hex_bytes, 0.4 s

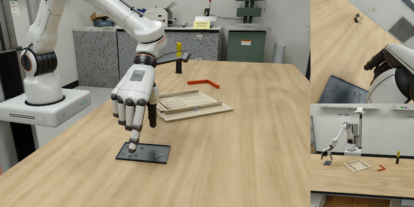R -39 335 671, 0 100 0, -33 0 -94, 97, tips 21 -16 175, 21 144 178, 9 62 105, -14 57 93, -31 55 84. Base. Camera 1167, 0 34 94, 100 1 0

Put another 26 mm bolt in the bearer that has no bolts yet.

8218267EF8DD78A6F07C38018F4801801736802800800800800800800800800800800800800
